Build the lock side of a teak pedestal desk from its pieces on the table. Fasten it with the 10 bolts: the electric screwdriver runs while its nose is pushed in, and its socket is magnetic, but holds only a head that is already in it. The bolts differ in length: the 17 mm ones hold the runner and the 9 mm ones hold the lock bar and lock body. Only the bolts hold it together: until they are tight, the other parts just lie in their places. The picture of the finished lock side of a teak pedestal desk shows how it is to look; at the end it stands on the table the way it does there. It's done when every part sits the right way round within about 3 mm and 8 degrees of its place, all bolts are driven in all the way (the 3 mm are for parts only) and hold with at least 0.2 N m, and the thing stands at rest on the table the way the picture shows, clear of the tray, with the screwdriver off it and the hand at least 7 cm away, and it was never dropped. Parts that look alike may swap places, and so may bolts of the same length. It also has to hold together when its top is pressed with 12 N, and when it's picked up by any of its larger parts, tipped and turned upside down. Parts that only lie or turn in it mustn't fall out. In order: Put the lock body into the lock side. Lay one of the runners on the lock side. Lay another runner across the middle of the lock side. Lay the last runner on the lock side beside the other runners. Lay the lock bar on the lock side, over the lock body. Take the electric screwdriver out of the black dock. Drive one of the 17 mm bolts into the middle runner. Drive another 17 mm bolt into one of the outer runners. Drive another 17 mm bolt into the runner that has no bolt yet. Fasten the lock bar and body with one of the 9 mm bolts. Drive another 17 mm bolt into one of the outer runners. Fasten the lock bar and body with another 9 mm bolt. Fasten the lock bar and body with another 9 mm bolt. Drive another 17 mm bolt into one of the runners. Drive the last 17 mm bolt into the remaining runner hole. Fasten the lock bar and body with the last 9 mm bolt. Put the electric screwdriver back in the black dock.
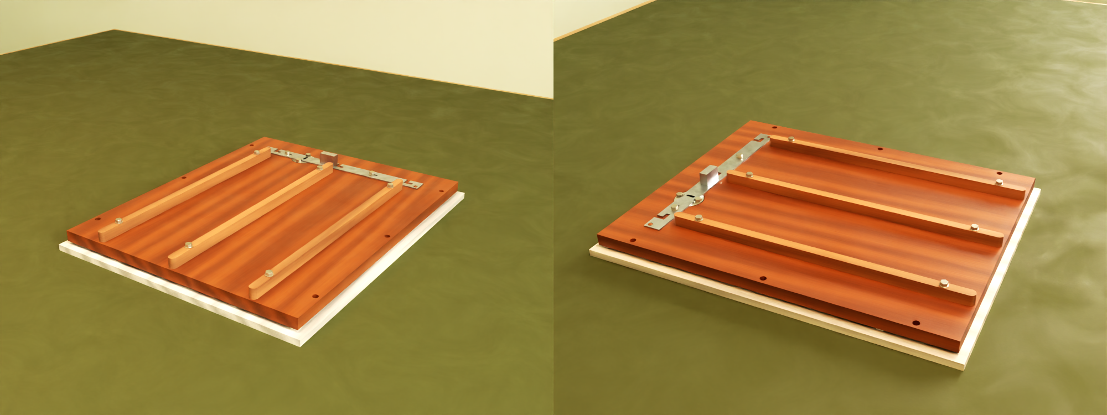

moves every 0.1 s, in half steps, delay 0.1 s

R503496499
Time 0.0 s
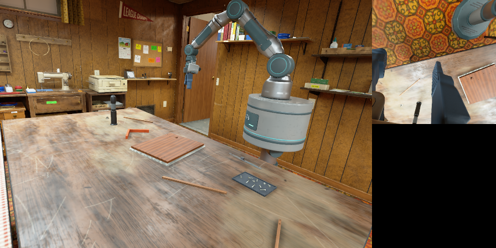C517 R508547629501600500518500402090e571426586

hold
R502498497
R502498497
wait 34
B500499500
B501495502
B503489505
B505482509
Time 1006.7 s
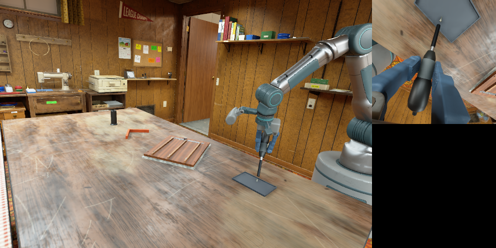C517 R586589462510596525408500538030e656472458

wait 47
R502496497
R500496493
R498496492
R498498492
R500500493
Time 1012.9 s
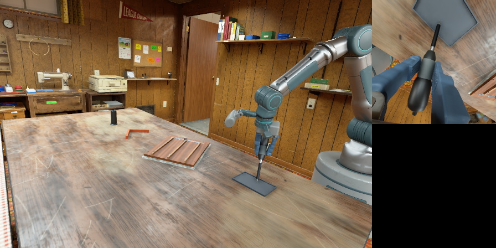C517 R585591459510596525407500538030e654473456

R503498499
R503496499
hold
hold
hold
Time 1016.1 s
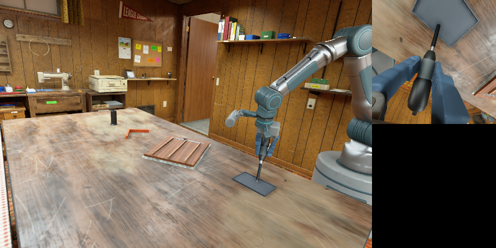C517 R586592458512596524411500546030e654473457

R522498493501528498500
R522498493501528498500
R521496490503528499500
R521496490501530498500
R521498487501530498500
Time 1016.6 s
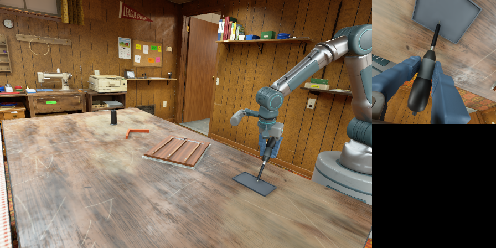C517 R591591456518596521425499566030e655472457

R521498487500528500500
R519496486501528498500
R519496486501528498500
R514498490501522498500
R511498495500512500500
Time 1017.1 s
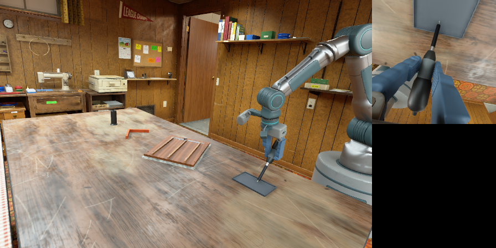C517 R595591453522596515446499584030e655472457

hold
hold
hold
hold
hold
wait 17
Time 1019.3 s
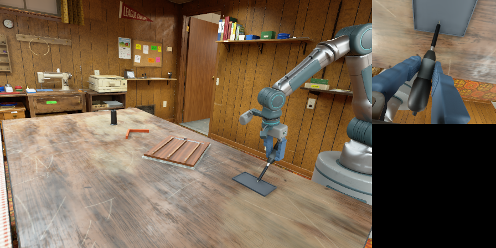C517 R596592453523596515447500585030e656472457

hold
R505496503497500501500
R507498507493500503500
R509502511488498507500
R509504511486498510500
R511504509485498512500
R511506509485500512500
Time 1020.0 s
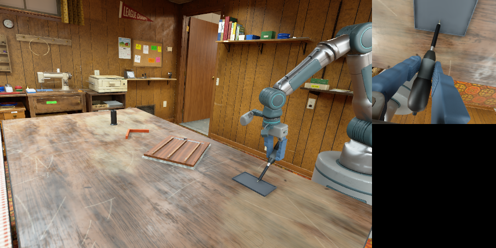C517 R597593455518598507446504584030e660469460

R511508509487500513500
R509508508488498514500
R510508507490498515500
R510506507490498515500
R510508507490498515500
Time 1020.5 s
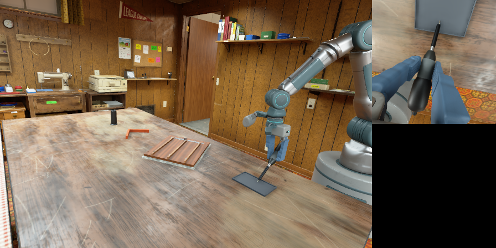C517 R599596457505600495444507583030e665466464

R509508508491496518500
R512510508494496520500
R513508506497496519500
R509506504498496518500
R505504503498496513500
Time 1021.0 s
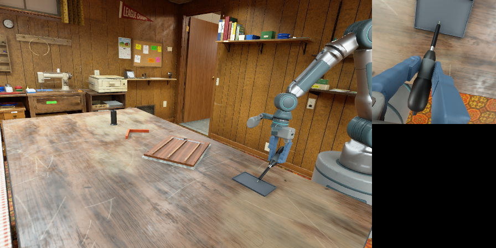C517 R601599459490599490441502581030e671464466

R503500502
R504496501499500502500
hold
hold
hold
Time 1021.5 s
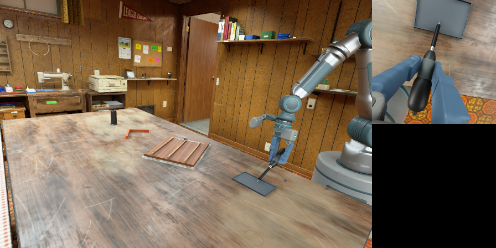C517 R602600459486598489440500580030e672464466

hold
R501500498
R501502498
R501502498
R503500499
R503500499
R501500498
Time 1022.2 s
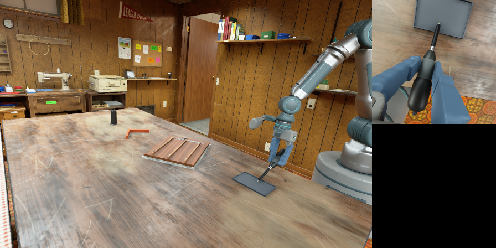C517 R602601459486598489440500580030e671464466

hold
R501498498
hold
R500498500
hold
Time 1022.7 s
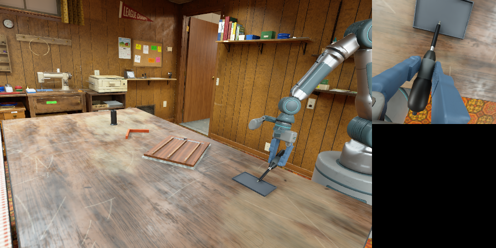C517 R601602458486598489440500580030e670464466

R502500501
R504496501
hold
hold
hold
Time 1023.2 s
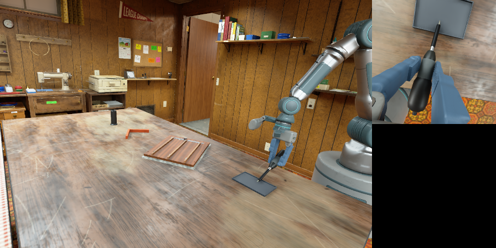C517 R601602458486598489440500580030e670464466

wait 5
R501496498
R498496496
R494498494
R493498493
R491496492
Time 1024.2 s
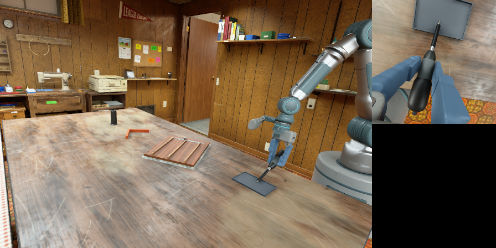C517 R600602458485598489440500580030e669465466

R489496491
R488496489
R486498488
R486496488
R484496487
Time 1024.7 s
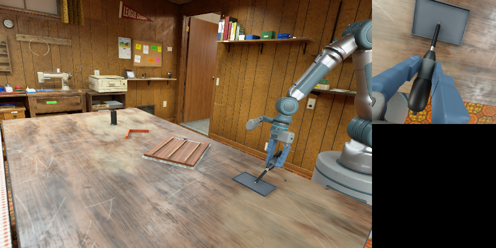C517 R596602455486598489440500580030e667466464

R484496487
R486498486
R486498488
R486496488
R488496489
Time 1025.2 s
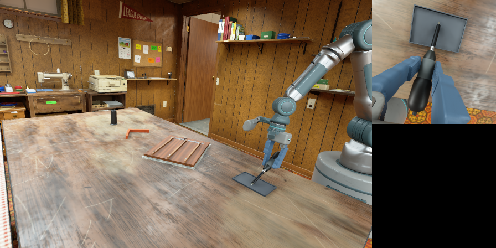C517 R592602452485598489440500580030e664467463

R489496491
R491496492
R493496493
R494496494
R498496496
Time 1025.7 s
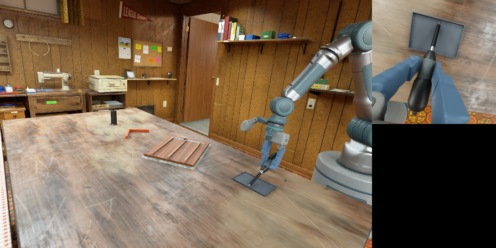C517 R589602449486598489440500580030e662468462

hold
hold
hold
hold
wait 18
R501496498
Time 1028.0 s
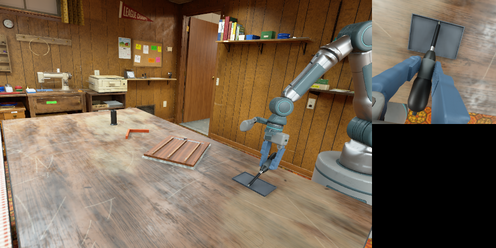C517 R588602449486598489440500580030e662468462

hold
R500496500
hold
hold
hold
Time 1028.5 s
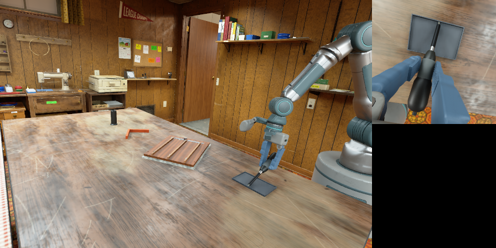C517 R588602449486598489440500580030e661468462

hold
hold
hold
R501498498
hold
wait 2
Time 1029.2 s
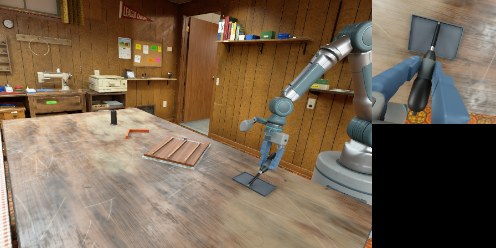C517 R588602449486598489440500580030e661468462

hold
hold
hold
hold
R501496498
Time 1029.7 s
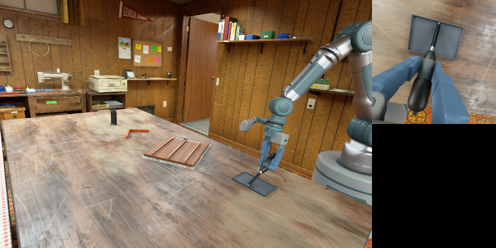C517 R588602449486598489440500580030e661468462

hold
R503496499
R503496499
R501494498
hold
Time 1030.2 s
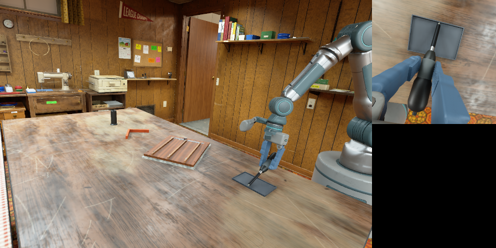C517 R588602449486598489440500580030e662468462

R501494498
R501494498
hold
R501492498
R499492497
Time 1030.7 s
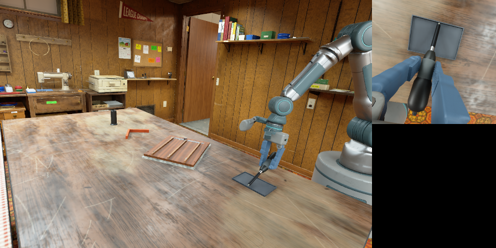C517 R588601449486599490440500580030e662468462

hold
hold
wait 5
R500494500
R502492501
R503492502
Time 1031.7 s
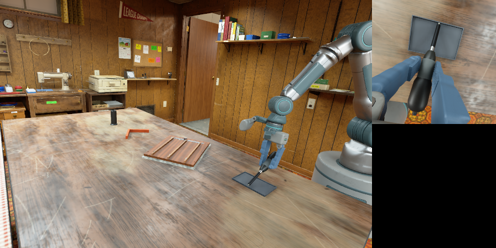C517 R588601449486599490440500580030e662468462

R506492502
R509492504
R508492506
R507492507
R506492509
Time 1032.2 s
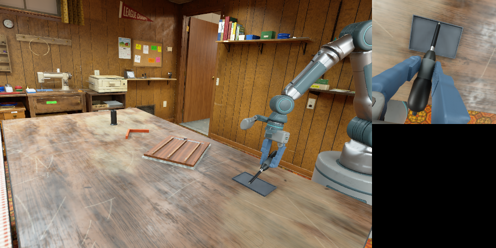C517 R589600450486598489440500580030e663467462

R505492511
R503492509
R501494506
hold
hold
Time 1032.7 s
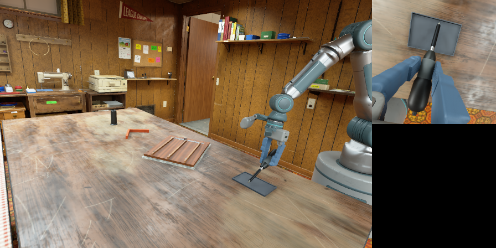C517 R589599452486598489440500580030e664467463

hold
hold
hold
hold
hold
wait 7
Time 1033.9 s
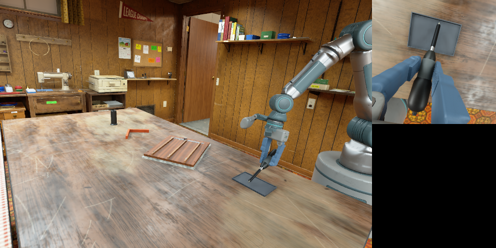C517 R589599452486598489440500580030e664467463

hold
hold
hold
hold
hold
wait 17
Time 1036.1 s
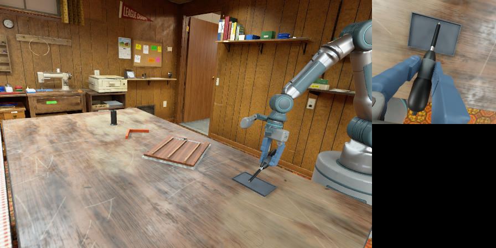C517 R589599452486598489440500580030e664467463

hold
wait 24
R503494499
R503484499
R504468498
R511450495503494502500
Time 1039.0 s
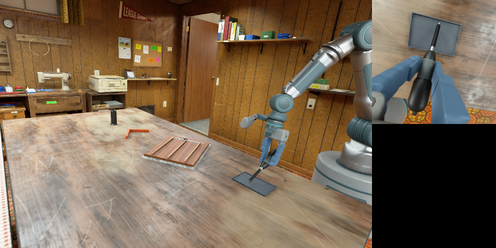C517 R589598451486598489440500580030e666466463

R519440493506484502500
R533438486514472497500
R542442477520464492500
R546450468527458489500
R542458463529454486500
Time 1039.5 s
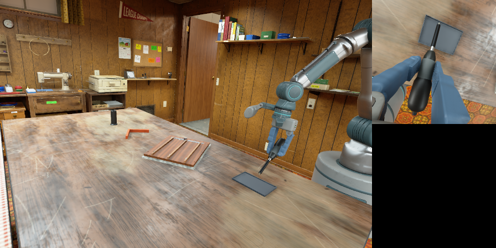C517 R597583447491600500422493562030e678462461

R535462458532454485500
R530464455533454486500
R529468450534454489500
R530472445536454490500
R530474441536454493500
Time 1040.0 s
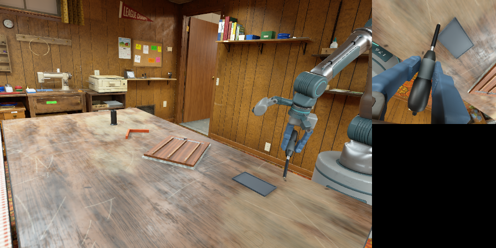C517 R604575435496596528403489522030e679462453

R530476438538454494500
R535478434537456496500
R540480430536456497500
R544484431534458499500
R546488435533460501500
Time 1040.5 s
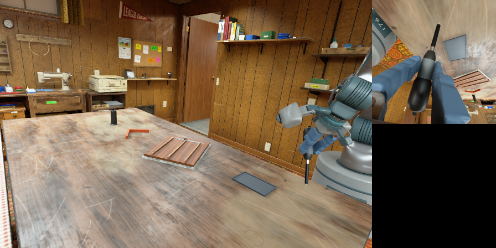C517 R612570420483584552402491483030e680465440

R547490440529466503500
R547492447525470502500
R543494457521474502500
R537498462518476502500
R532496471513480502500
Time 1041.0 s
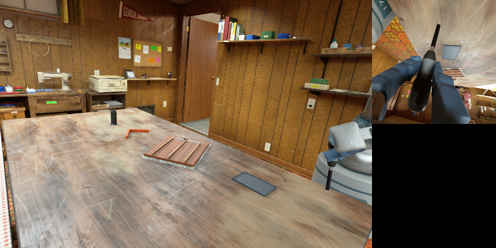C517 R623569405465569563411497454030e685467429

R526496476512484501500
R518494483507490500500
R512494489504492501500
R508494496
hold
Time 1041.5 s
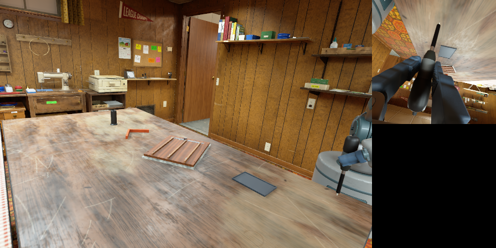C517 R628568400457564563417500444030e687468426

hold
hold
R501496503502500501500
hold
B500496500
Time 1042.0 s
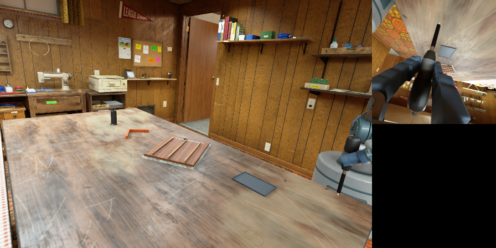C517 R628568400456563564417500444030e687468426

B500485500
B500471500
B499458501
B499447501
B499439501
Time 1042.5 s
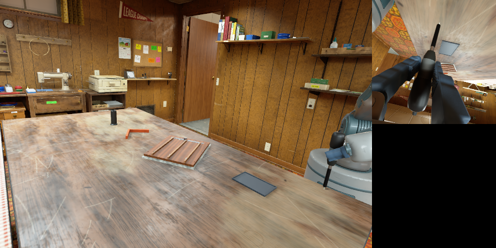C517 R616568414456563564418500443030e677468439

B500435501
B499434501
B499435501
B499440501
B500449500
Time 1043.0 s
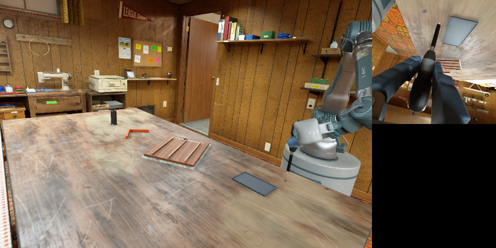C517 R597568437456564563418500443030e657468463

B500461500
B500474500
B499487500
B500493500
R504496498 B501491500
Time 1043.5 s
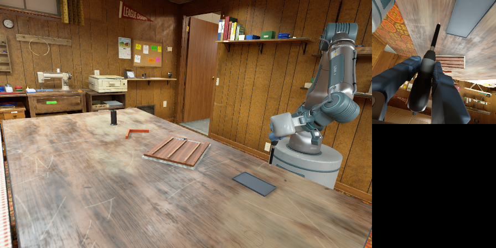C517 R589568446456563563418500443030e649468473

B502482500
B502473500
B502465500
B503458500
B503451500
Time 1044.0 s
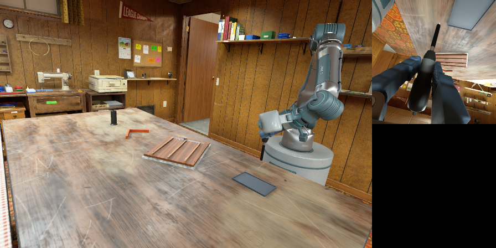C517 R579568456456563564418500443030e638468483

B504444500
B504439500
B505434500
B505430499
B505427499
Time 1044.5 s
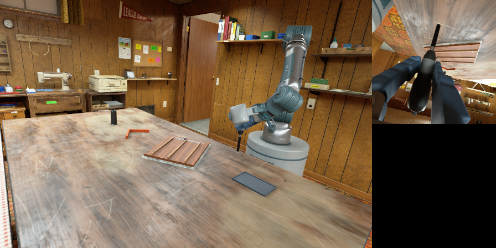C517 R554568481456563564418500443030e616468505

B505425499
B505424500
B505424500
B505425500
B506427499
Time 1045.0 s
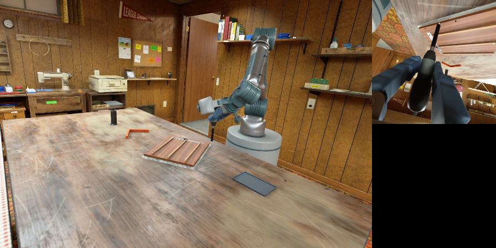C517 R529568506456563564418500443030e589468533

B505429499
B505433500
B504437500
B504443500
B504449500
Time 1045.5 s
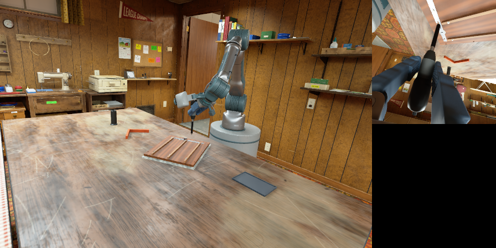C517 R504568532456564564418500443030e565468557

B503456500
B502463500
B502470500
B502479500
B501487499
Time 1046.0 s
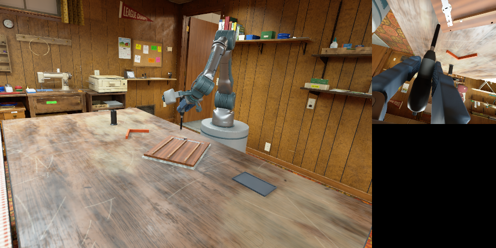C517 R493568543456564563418500443030e553468569

hold
hold
hold
hold
hold
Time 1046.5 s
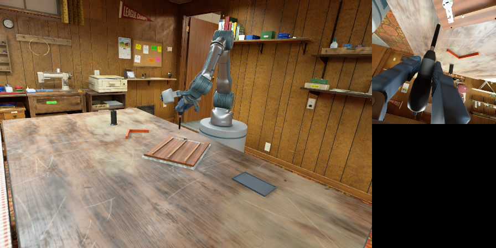C517 R492568544456563564417500444030e552468570

hold
hold
hold
hold
hold
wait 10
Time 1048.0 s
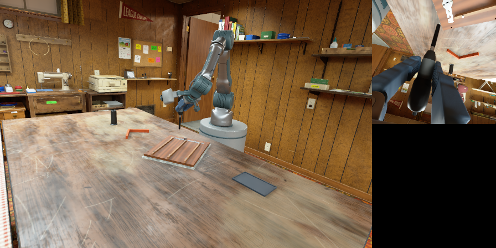C517 R492568544456563564417500444030e552468570

hold
hold
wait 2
R503502499
R505510496
R510520492
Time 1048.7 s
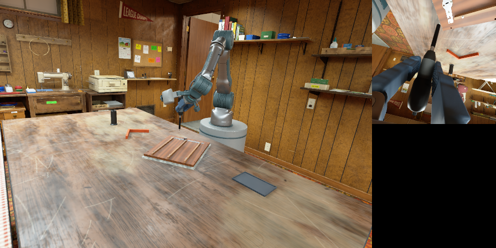C517 R493569543456563564417500444030e551469569

R511524491
R511522491
R510518492
R508512496
R505506496
